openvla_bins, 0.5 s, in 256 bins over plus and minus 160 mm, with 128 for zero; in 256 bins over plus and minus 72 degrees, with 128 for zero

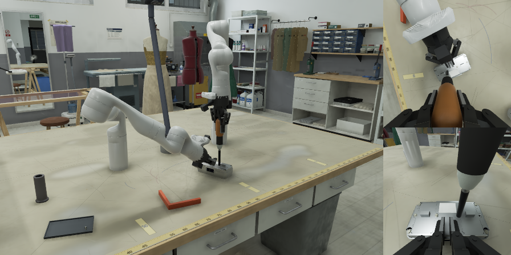R 89 161 1420, 49 37 79, 81 16 -57, 8. L 128 -3 1388, 1 96 27, -47 -23 85, 36. Camera 599, 0 -96 -27

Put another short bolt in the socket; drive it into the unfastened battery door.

128 128 128 128 128 128 27 128 130 129 128 128 128 59
